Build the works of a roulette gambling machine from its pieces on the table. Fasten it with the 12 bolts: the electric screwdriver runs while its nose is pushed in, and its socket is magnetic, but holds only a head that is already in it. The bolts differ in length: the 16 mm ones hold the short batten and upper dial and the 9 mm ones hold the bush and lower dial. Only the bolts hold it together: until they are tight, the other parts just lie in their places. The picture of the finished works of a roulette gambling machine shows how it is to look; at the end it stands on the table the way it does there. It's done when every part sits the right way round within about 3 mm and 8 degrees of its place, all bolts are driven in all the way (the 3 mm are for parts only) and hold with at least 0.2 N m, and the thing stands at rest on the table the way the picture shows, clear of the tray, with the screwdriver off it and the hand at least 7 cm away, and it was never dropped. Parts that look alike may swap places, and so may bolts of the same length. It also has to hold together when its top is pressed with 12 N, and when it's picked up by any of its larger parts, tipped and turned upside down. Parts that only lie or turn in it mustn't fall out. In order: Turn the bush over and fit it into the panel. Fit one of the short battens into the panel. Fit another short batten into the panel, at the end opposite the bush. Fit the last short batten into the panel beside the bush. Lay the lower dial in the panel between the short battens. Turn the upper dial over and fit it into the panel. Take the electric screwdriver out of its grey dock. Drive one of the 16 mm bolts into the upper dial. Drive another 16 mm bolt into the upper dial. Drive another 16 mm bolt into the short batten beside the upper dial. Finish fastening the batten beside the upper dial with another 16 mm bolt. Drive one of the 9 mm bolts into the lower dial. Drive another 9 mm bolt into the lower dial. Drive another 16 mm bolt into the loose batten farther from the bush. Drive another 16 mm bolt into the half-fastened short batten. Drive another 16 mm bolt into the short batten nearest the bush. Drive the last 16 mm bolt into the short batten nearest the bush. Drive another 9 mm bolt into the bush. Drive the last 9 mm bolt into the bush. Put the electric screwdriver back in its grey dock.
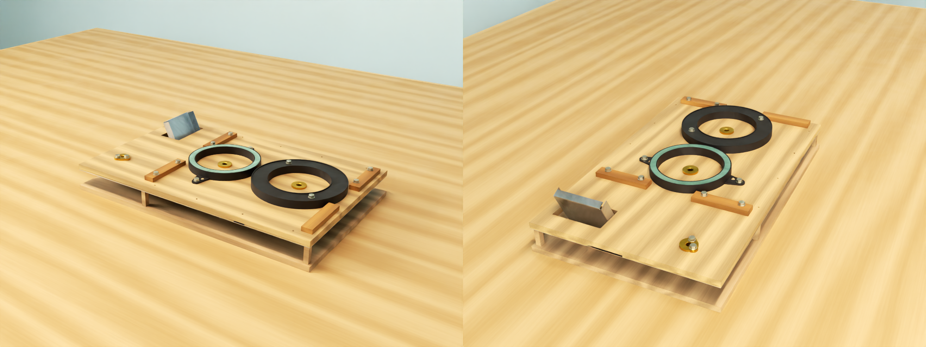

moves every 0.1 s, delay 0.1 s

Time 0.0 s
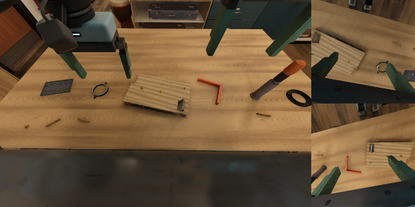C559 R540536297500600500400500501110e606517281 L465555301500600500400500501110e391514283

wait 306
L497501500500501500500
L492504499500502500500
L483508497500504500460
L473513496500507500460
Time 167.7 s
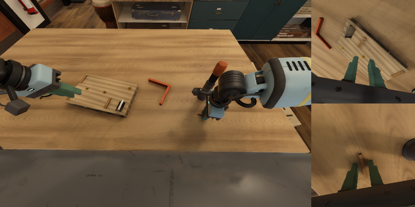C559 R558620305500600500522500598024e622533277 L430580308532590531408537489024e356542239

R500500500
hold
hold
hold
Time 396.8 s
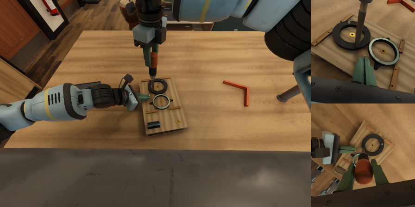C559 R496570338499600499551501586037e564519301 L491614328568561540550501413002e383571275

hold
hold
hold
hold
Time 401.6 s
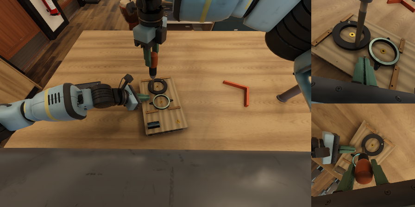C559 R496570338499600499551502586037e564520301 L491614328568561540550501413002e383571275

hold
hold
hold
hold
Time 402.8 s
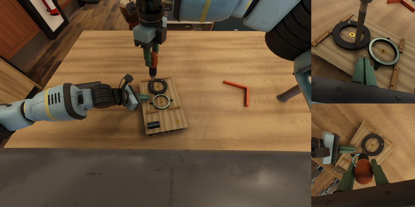C559 R496570338499600499551501586037e564520301 L491614328568561540550501413002e383571275

hold
hold
hold
hold
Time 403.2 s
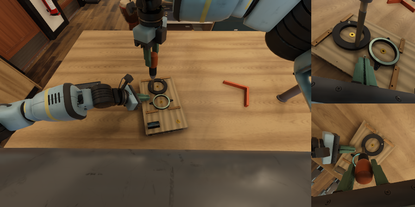C559 R496570338499600499551502586037e564520301 L491614328568561540550501413002e383571275

hold
hold
hold
hold
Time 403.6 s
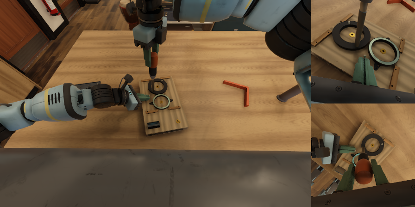C559 R496570338499600499551502586037e564520301 L491614328568561540550501413002e383571275

hold
hold
hold
hold
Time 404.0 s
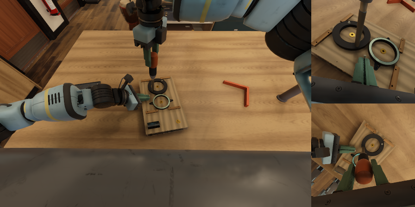C559 R496570338499600499551501586037e564520301 L491614328568561540550501413002e383571275

hold
hold
hold
hold
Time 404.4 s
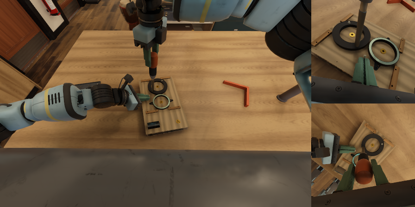C559 R496570338499600499551502586037e564520301 L491614328568561540550501413002e383571275

hold
hold
hold
hold
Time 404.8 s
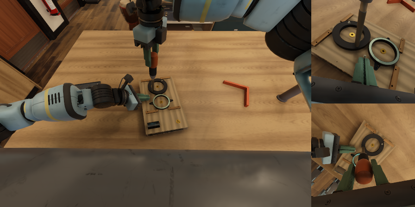C559 R496570338499600499551502586037e564520301 L491614328568561540550501413002e383571275

hold
hold
hold
hold
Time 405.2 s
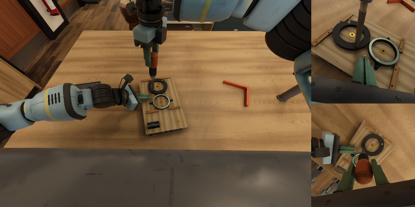C559 R496570338499600499551502586037e564520301 L491614328568561540550501413002e383571275

hold
hold
hold
hold
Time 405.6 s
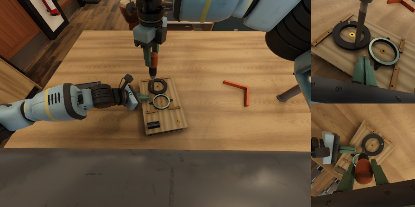C559 R496570338499600499551501586037e564519301 L491614328568561540550501413002e383571275

hold
hold
hold
hold
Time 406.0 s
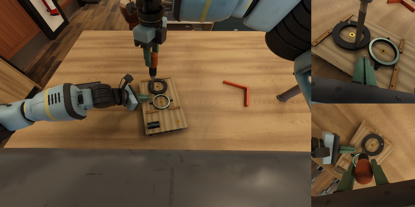C559 R496570338499600499551502586037e564519301 L491614328568561540550501413002e383571275

hold
hold
hold
hold
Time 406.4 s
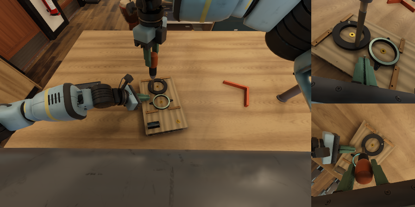C559 R496570338499600499551502586037e564519301 L491614328568561540550501413002e383571275

hold
hold
hold
hold
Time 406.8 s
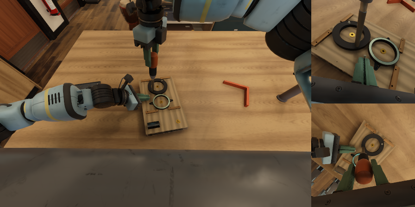C559 R496570338499600499551502586037e564520301 L491614328568561540550501413002e383571275

hold
hold
hold
hold
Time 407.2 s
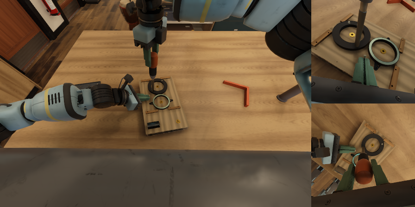C559 R496570338499600499551502586037e564520301 L491614328568561540550501413002e383571275

hold
hold
hold
hold
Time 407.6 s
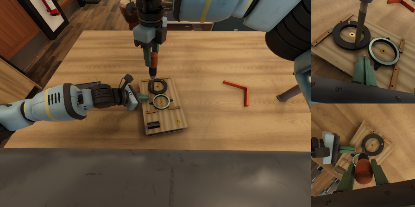C559 R496570338499600499551502586037e564520301 L491614328568561540550501413002e383571275

hold
hold
hold
hold
